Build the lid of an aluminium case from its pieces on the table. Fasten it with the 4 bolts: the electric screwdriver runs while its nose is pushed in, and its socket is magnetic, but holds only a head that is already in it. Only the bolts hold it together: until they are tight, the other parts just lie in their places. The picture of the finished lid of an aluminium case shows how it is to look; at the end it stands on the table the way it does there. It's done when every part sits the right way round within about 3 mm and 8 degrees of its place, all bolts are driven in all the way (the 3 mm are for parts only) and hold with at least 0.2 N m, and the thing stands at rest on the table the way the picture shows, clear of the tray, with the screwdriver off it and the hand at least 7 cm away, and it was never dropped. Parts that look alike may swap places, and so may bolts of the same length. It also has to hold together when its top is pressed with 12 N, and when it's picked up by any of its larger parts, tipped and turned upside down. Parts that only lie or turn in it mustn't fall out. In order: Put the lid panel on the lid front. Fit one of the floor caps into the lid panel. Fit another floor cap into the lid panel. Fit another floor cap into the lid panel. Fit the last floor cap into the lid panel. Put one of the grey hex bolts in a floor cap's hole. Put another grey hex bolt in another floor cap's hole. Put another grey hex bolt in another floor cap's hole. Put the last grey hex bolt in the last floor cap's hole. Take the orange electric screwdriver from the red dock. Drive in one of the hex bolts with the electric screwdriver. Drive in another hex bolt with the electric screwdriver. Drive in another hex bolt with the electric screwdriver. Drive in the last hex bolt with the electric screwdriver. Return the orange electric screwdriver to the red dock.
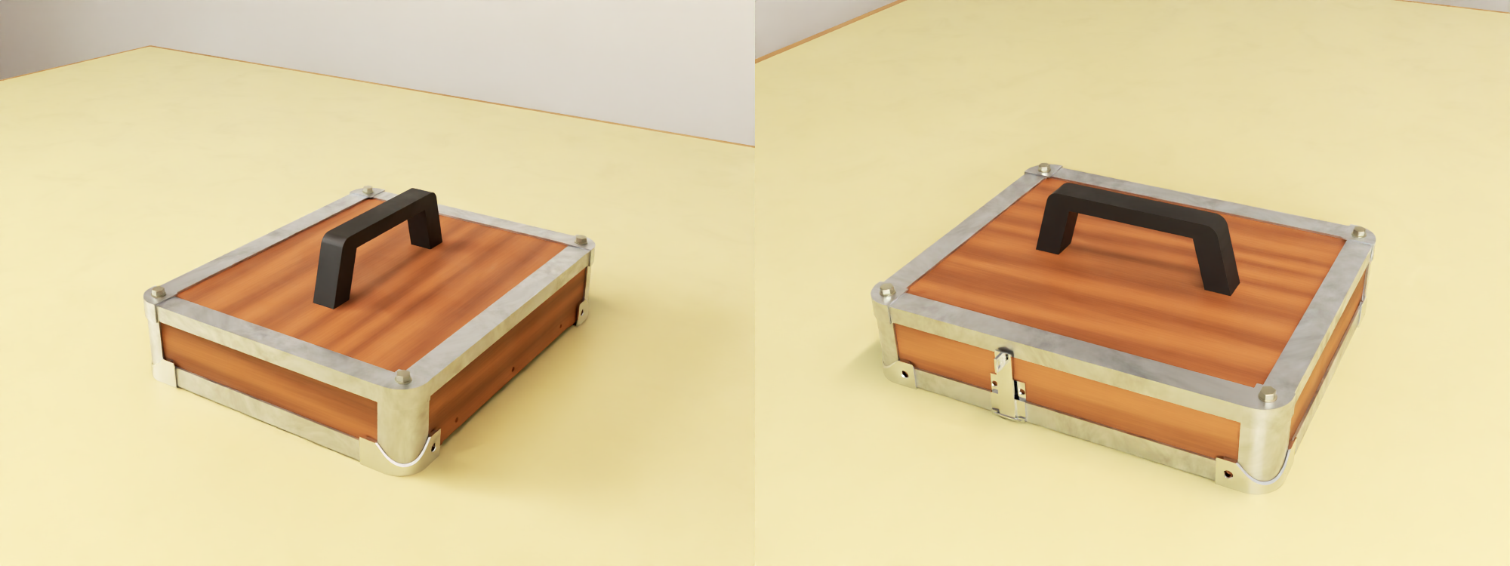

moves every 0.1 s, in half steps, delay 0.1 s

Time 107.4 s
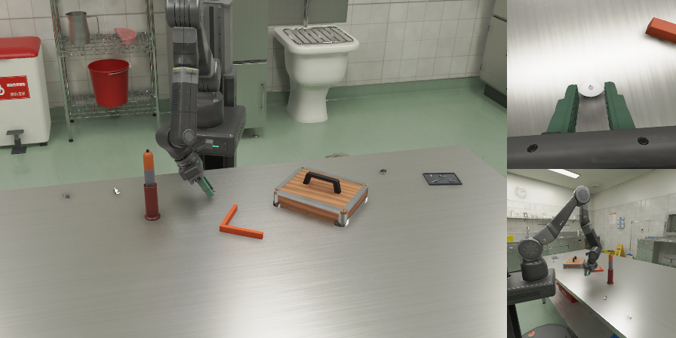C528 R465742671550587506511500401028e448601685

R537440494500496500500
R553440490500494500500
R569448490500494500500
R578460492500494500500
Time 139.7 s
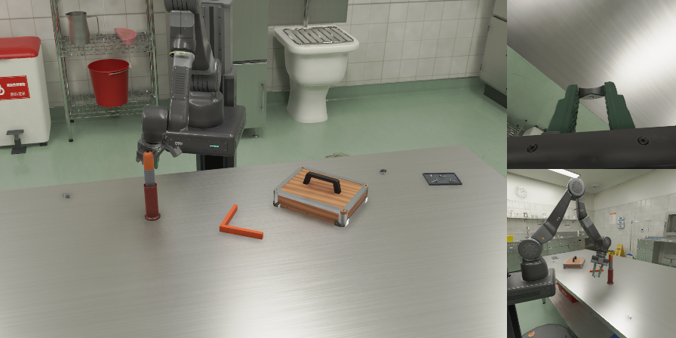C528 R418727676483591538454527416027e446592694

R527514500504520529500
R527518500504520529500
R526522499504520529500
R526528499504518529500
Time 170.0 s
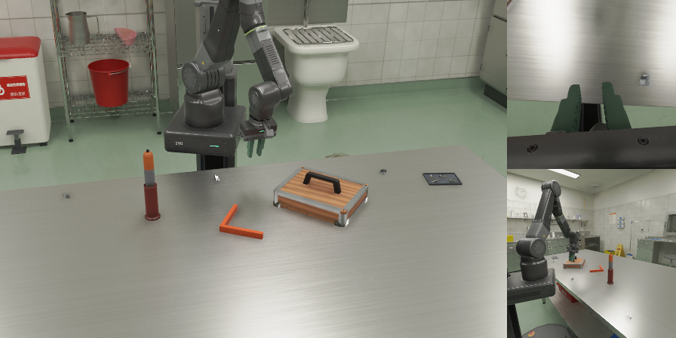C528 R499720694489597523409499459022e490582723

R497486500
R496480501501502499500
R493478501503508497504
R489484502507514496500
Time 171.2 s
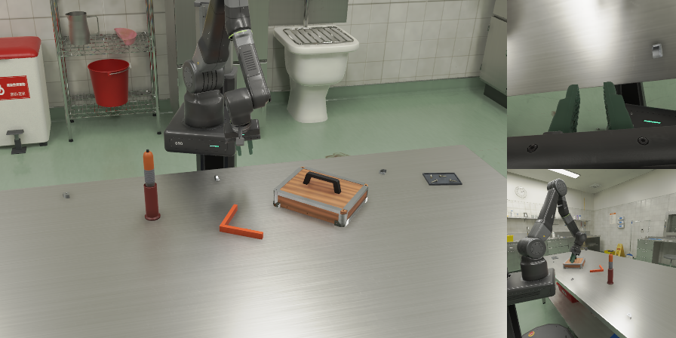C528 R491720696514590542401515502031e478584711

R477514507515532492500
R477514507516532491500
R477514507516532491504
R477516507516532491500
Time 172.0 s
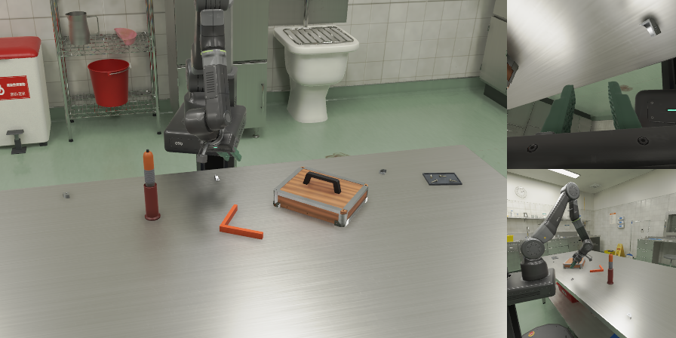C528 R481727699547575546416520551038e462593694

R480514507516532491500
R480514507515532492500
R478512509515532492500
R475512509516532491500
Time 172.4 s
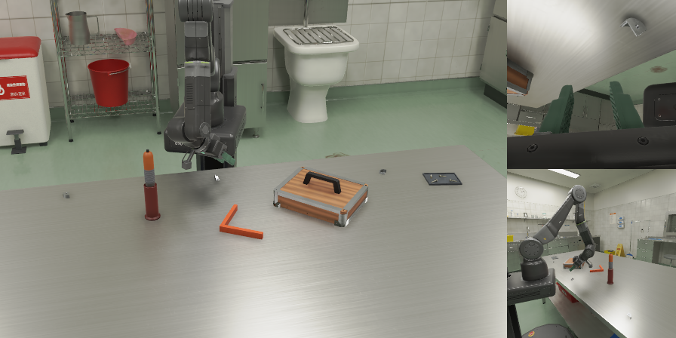C528 R477730700560568543430518569038e454598688

R475514509516532491500
R477516507515532492500
R478516509515532492500
R478516509515532492500
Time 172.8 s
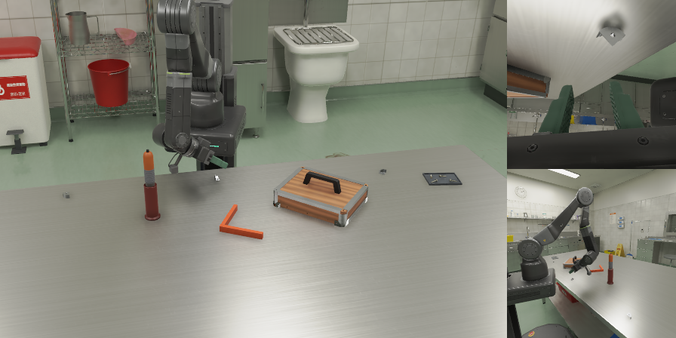C528 R472733701575558533453512587038e437607681

R481518506513526494500
R486520505510520496500
R493518504506514498500
R497514503
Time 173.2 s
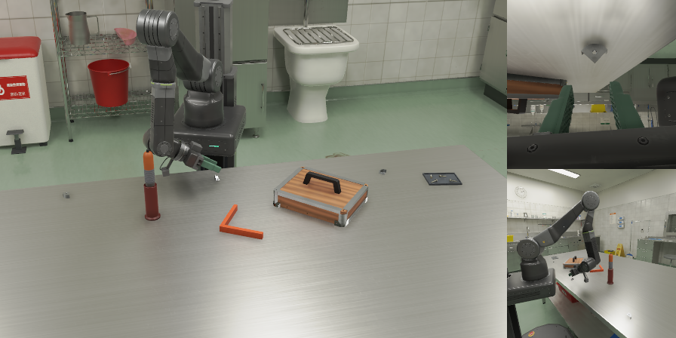C528 R468737702582552524468506595038e428613679

R500508503501502499500
R501504501
R501502501
hold
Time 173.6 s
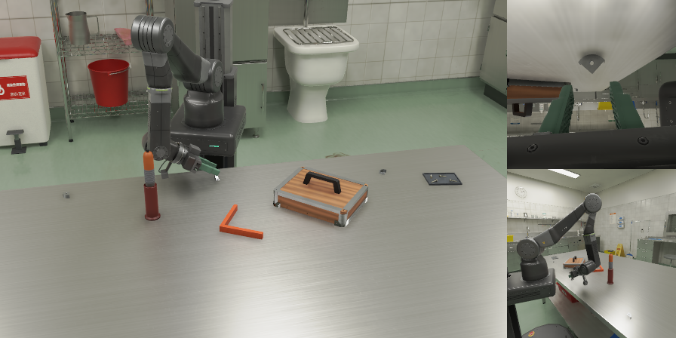C528 R468739702583551522472505596038e425616677

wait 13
R500502500
R499506501501500501500
R500512503503500503500
R500518503503500503500
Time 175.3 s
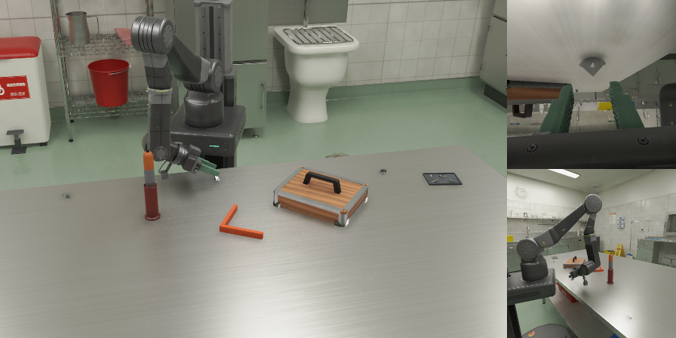C528 R467740702583551522472504596038e425617676

R500522503504500502500
R500522503504498502500
R500518500503498503500
R500514500
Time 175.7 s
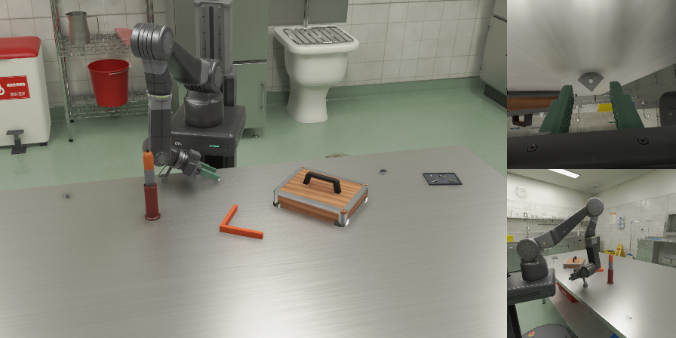C528 R467745702582552525471501596038e425622673

R501508501
R503504503
hold
hold
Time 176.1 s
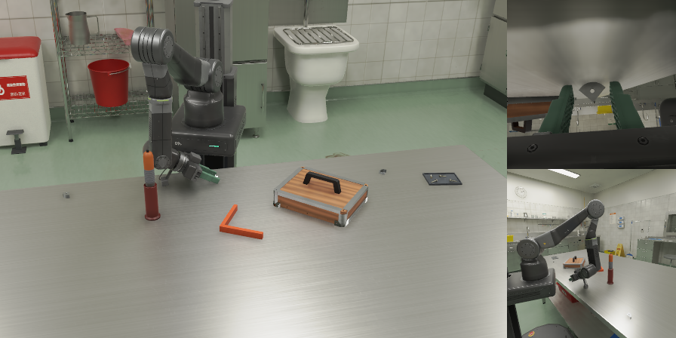C528 R468747702582552525471501596038e425623673

R501500501500500500497
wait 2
R501500501500500500508
R501500501500502500508
R501500501500502500508
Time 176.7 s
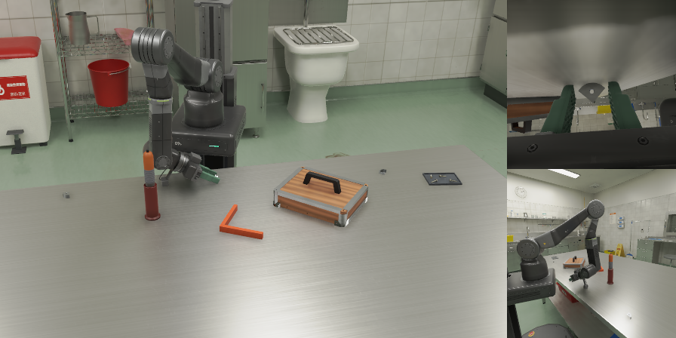C528 R468747702582552525471500596036e425623673

R501500501500500500500
hold
R501500501500500500497
hold
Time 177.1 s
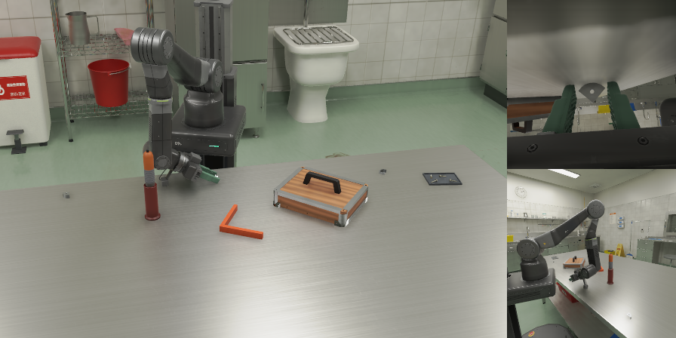C528 R468747702582552525471500596031e425623673

R501500501500500500497
hold
R501500501499500501497
hold
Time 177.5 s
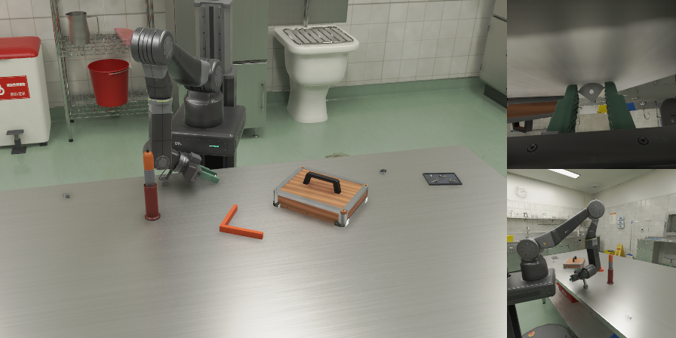C528 R468747702582552524471500596027e425623673

R501500501500500500500
hold
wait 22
R501498501
R501492501
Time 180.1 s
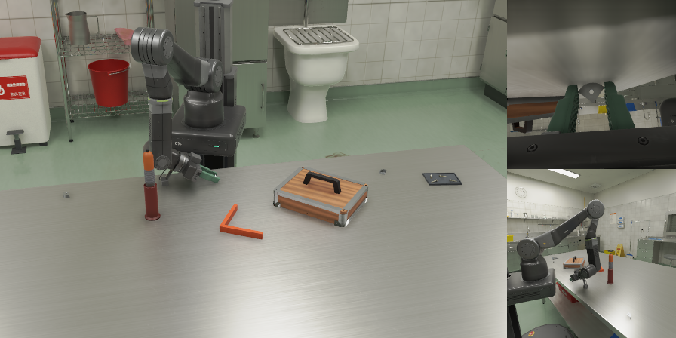C528 R468747702582552525471500596027e425623673

R503486503
R503480503497498500500
R501478501494494500500
R503480500489488497500
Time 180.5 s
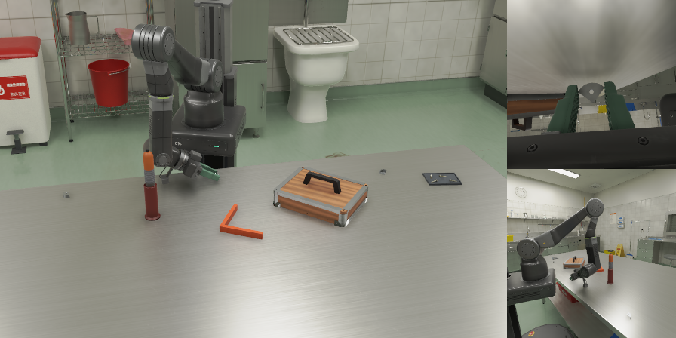C528 R468743702582552525470501595027e427619675

R507486499485484495500
R507492499479480495500
R507496499476476494500
R507500499475474496500
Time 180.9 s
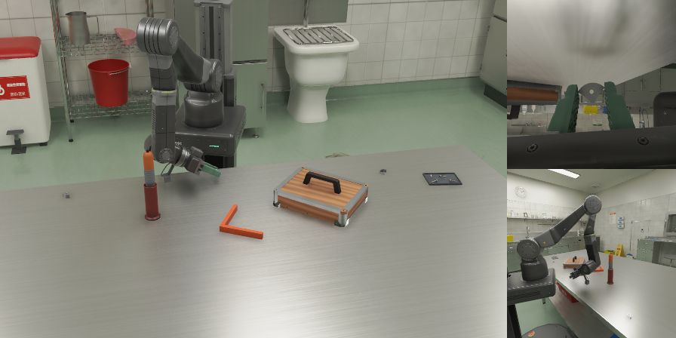C528 R469741702580553528460512591027e430617675

R509500498475474496500
R509500498476476494500
R507500496475476493500
R507498496473474494500
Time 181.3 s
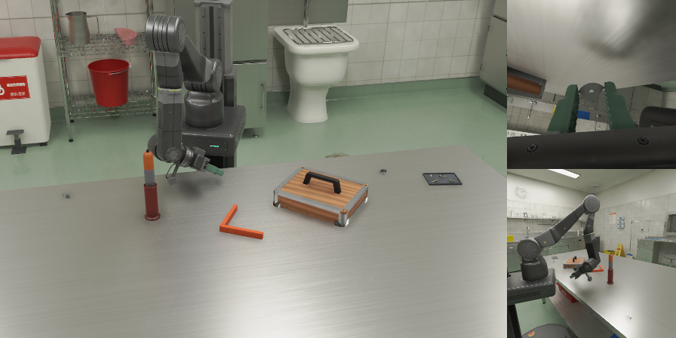C528 R471741701576556533444531576027e436615675

R507498496475474496500
R507498499476476494500
R508500500476476494500
R510500499475476496500
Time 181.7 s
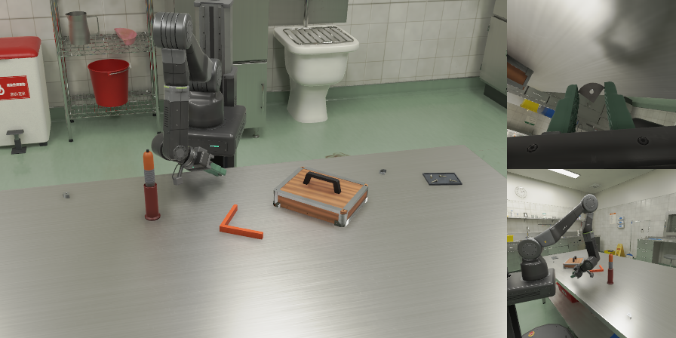C528 R472741700572559536433547557027e441612676

R511500498473474494500
R510500499475474493500
R509500498476476494500
R509500498476476494500
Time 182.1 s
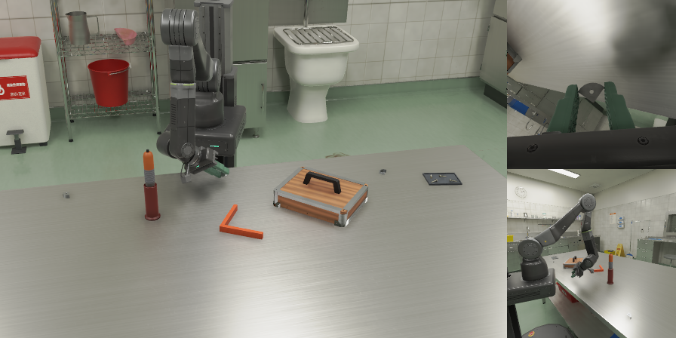C528 R474741700567564538426558534027e446610677

R509500498475474496500
R509500498473474494500
R507500499473476494500
R507500499476476494500
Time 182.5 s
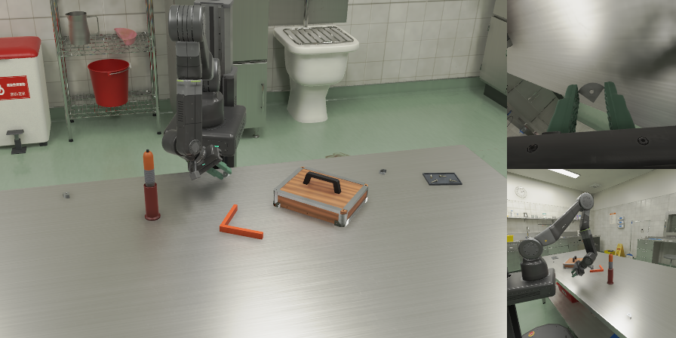C528 R476741699563568538424564511027e450608679

R509500498476476494500
R509498498476476494500
R507498499473476494500
R507498499473474494500
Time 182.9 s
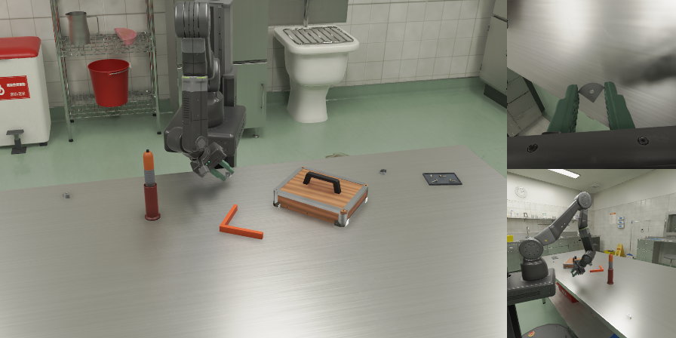C528 R478741698559573536428567482027e455605681

R507500499476474494500
R506500498476474494500
R507500499473476494500
R507500499473476494500
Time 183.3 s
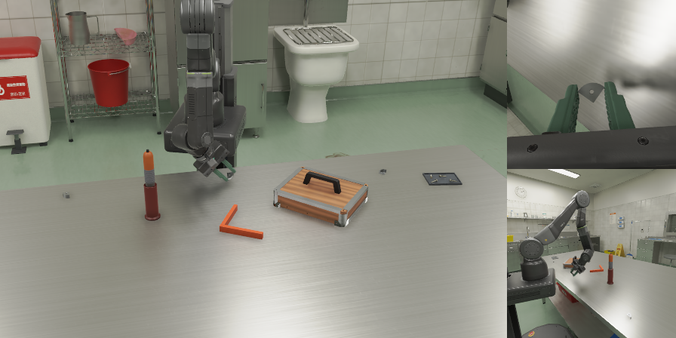C528 R479742698555577533437564457027e458603683

R507500499476476494500
R509500498476476494500
R509498498475474496500
R509498498473474494500
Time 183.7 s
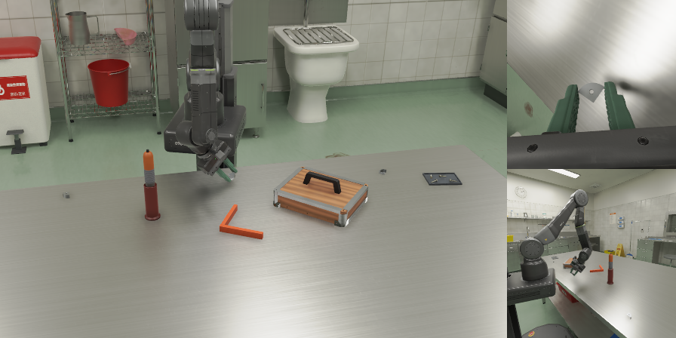C528 R481742697553580528449556435027e461601685

R509500498473476494500
R509500498476476494500
R509498498476474494500
R506498498473474494500
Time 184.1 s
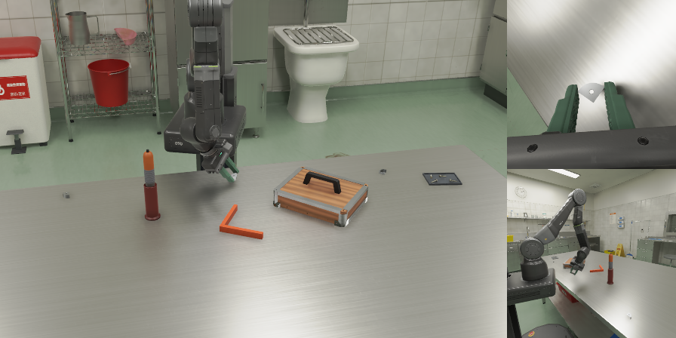C528 R483742696551583522465544417027e463599687

R506498498473476494500
R507498499476476494500
R507498499476476494500
R507500499475476493500
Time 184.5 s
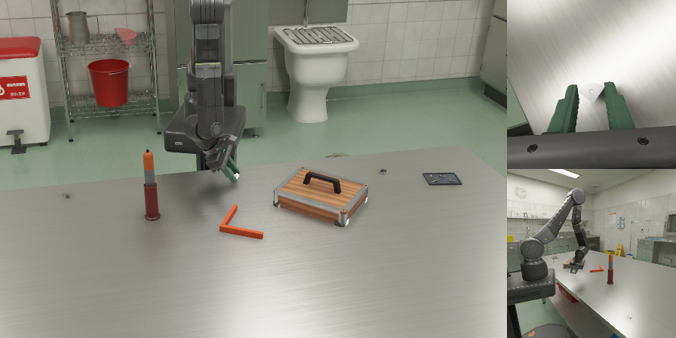C528 R485742695551585516483528406027e463598688

R507500499475476493500
R507500496476474494500
R507500496476476494500
R507506499479480495500
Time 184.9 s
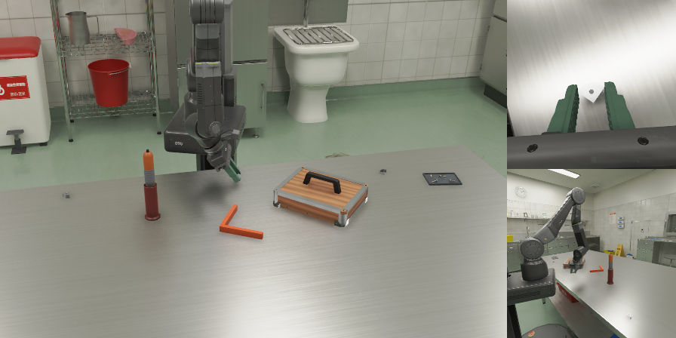C528 R486742694552585510502510401027e463598688

R504512502485486498500
R503516503490492498500
R501518501496496498500
R499516501499498499500
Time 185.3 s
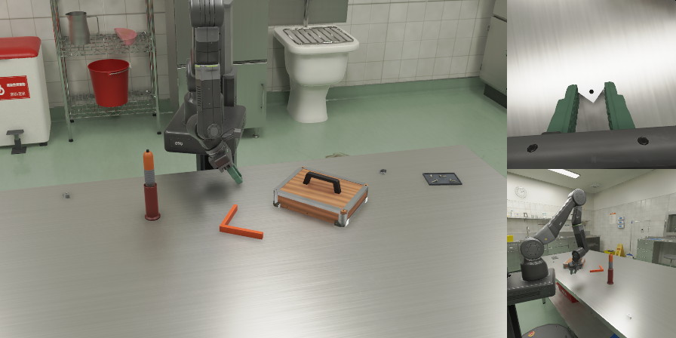C528 R487745694553585506512500401027e462602685

R499512501
R499506501
hold
R501500501
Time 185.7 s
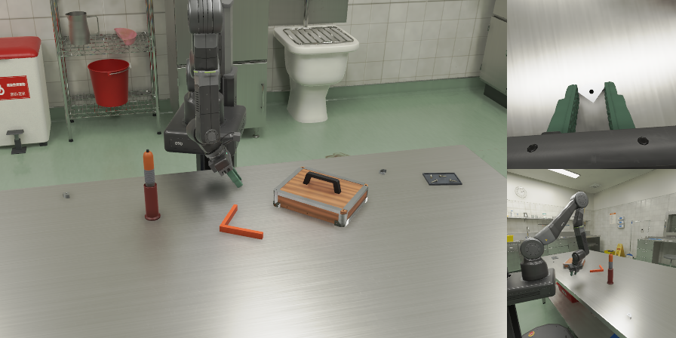C528 R487747694553584506512500401027e462604683

hold
R499500501
R499500501
hold
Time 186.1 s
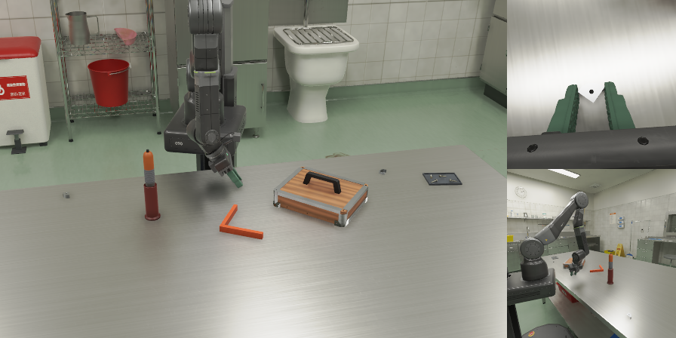C528 R487747694553584507512500401027e462604683

hold
R499500501499500501500
hold
hold
hold
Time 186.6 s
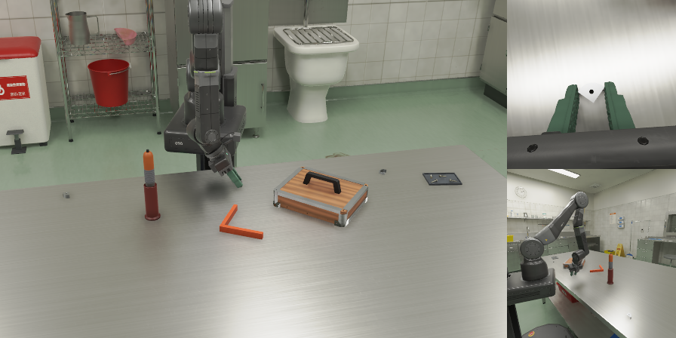C528 R487747694553585506512500401027e462604683

hold
hold
hold
R501500501500500500510
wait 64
R499496501
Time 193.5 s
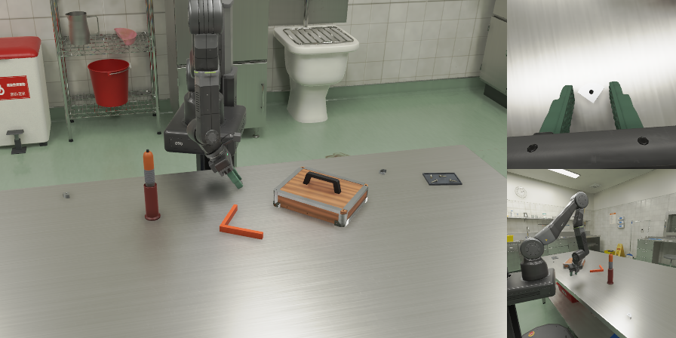C528 R487747694553585506512500401037e462604683

R499492501
R500486503
R503478503500500503500
R503470503498500507500
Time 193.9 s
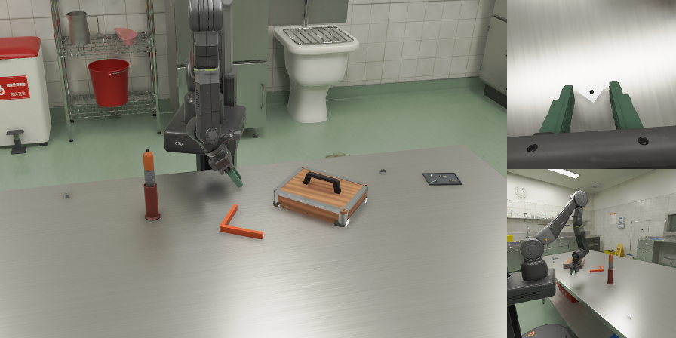C528 R487745694552585506512500401037e463601686

R501464504496498514500
R500466503497498521500
R500472503496498528500
R499480501492498534500
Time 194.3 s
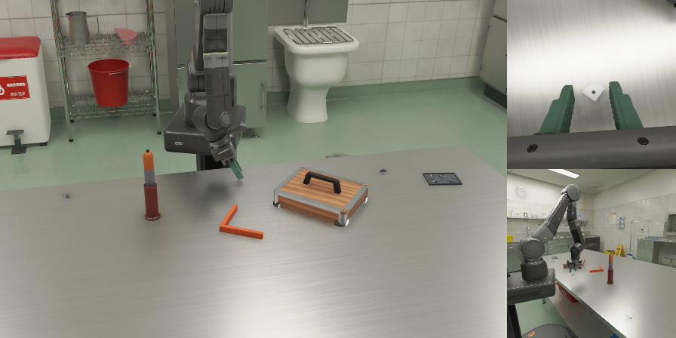C528 R487738695539592505513500401037e471590699

R500486500492496536500
R501490499492496536500
R500494500492498536500
R500496500494498535500
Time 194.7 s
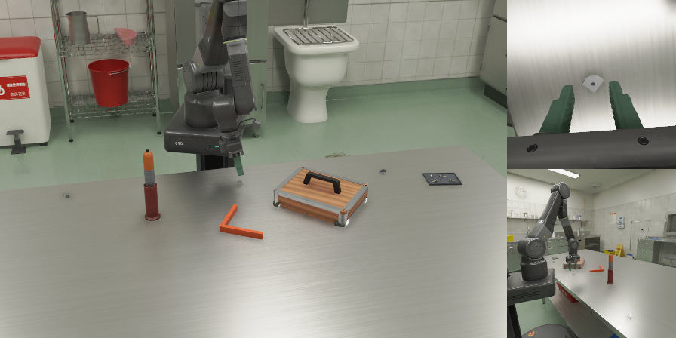C528 R487736694514599501516499401037e485586712

R500498500492498534500
R500500500492498534500
R501502501492498534500
R500504500492498536500
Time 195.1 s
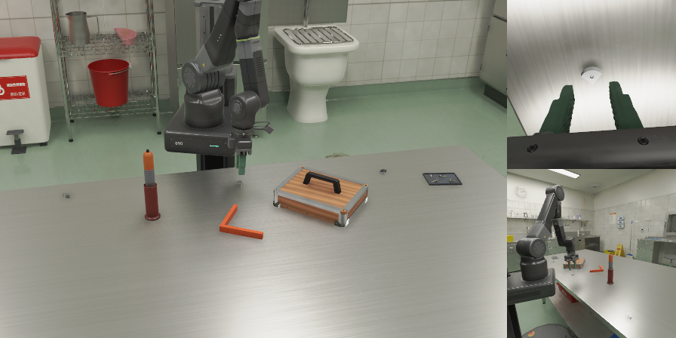C528 R488736694489599497518499402037e496588717

R500506500492498536500
R501510499491496535500
R500514497491496532500
R499518499494498529500
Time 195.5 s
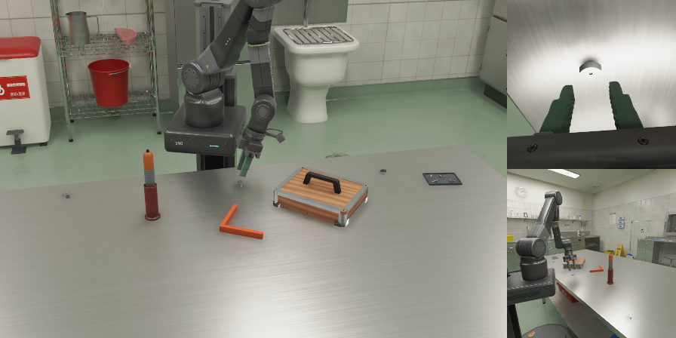C528 R488738694464593491521499402037e508594717

R497518500494498524500
R497518500496498517500
R497514503500500508500
R500510503
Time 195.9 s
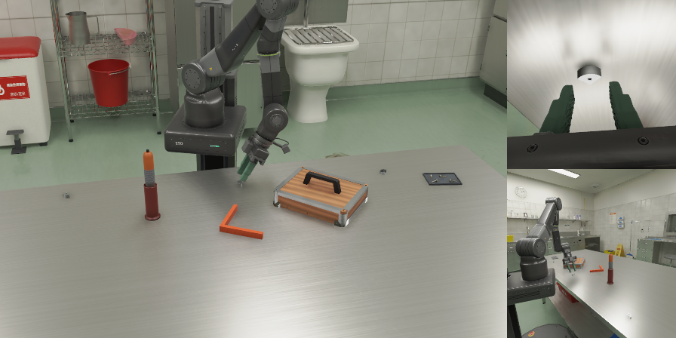C528 R488741694452587489522500402037e516601716

R500504503500500500500
R499502501
hold
hold
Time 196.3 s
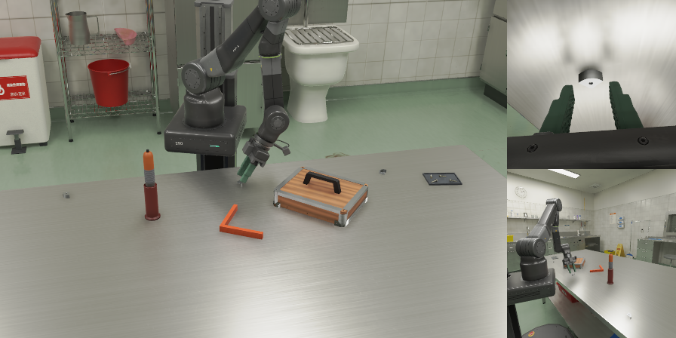C528 R488742694452587489522500402037e516601716

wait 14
R499500501
R499502501
R499508501
R500514503
R500516503
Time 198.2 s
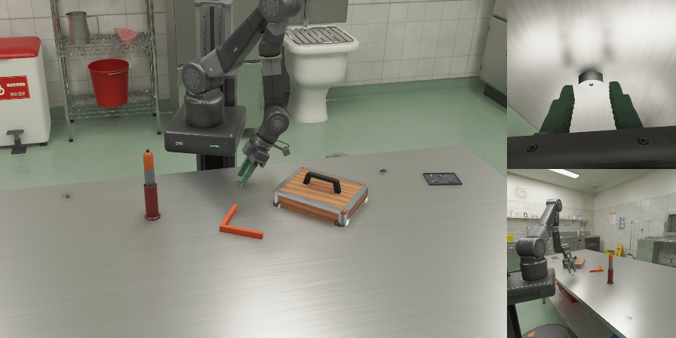C528 R488744694452587489522500402037e518603715

R500514500
R499508499
R497504500
hold
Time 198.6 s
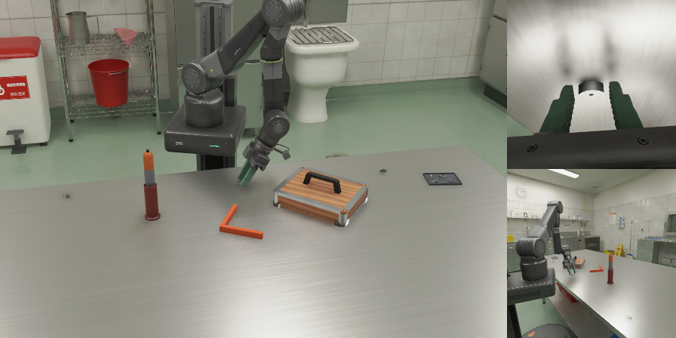C528 R488746694452587489522500402037e519605714

R499500501
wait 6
R497500500
hold
R496502501
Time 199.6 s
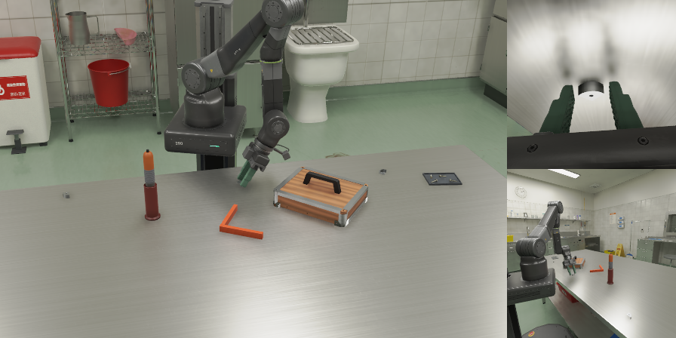C528 R488746694452587489522500402037e519605713

R497502503499500501497
R499500501
R500498500500500500500
hold
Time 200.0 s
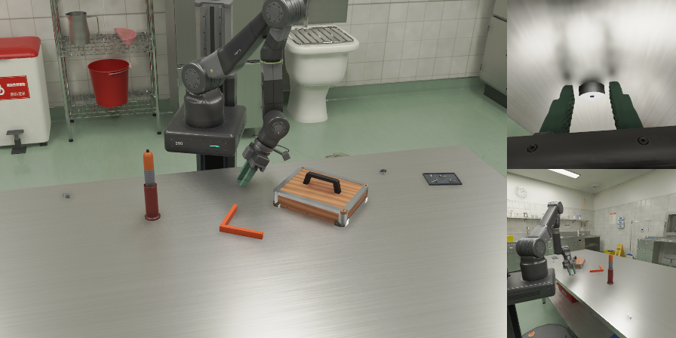C528 R488747694451587489522499402034e519606713

R499500501500500500497
R499500501
R499500501500500500497
hold
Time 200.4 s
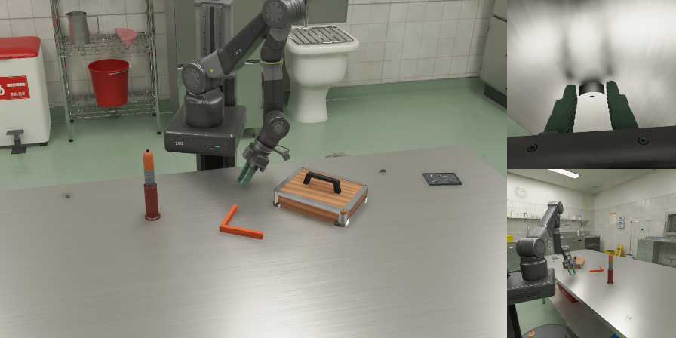C528 R488747694451586489522499402028e519606713

R497498500500500500497
hold
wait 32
R499496501
R499492501
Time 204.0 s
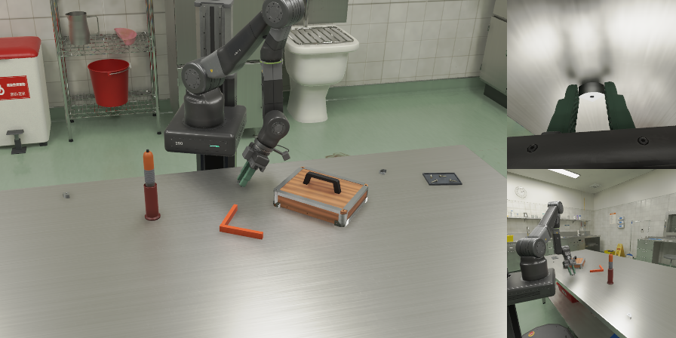C528 R488747694451586489522500402027e519606713

R503482500
R509468498
R523452496
R539440495
